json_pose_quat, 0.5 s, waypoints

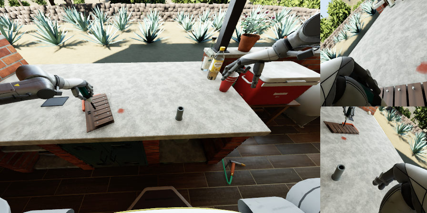R 538 -379 281, 0 0 -100, 64 77 0, 104, tips 9 -10 133, 26 112 135, 7 112 136, -11 43 71. L 634 405 139, 14 4 -99, -84 53 -9, 23, tips 16 -32 133, 25 -67 135, 6 -74 136, -12 -64 131. Base. Camera 134 -4 552, 69 -3 -72, -4 -100 0
{"right": {"position": [0.538, -0.379, 0.281], "rotation": [0.001, -0.342, -0.940, 0.000], "gripper": 0.104, "thumb": [0.009, -0.010, 0.133], "index": [0.026, 0.112, 0.135], "middle": [0.007, 0.112, 0.136], "ring": [-0.011, 0.043, 0.071]}, "left": {"position": [0.634, 0.405, 0.139], "rotation": [0.070, -0.483, 0.873, -0.014], "gripper": 0.023, "thumb": [0.016, -0.032, 0.133], "index": [0.025, -0.067, 0.135], "middle": [0.006, -0.074, 0.136], "ring": [-0.012, -0.064, 0.131]}, "base": [0.000, 0.000, 0.000]}

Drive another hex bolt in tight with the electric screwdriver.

{"right": {"position": [0.539, -0.378, 0.281], "gripper": 0.103, "thumb": [0.009, -0.010, 0.134], "ring": [-0.011, 0.043, 0.070]}, "left": {"position": [0.634, 0.406, 0.133], "rotation": [0.064, -0.483, 0.873, -0.015], "gripper": 0.008, "thumb": [0.021, -0.057, 0.124], "index": [0.023, -0.055, 0.131], "middle": [0.006, -0.059, 0.130], "ring": [-0.011, -0.061, 0.130]}}
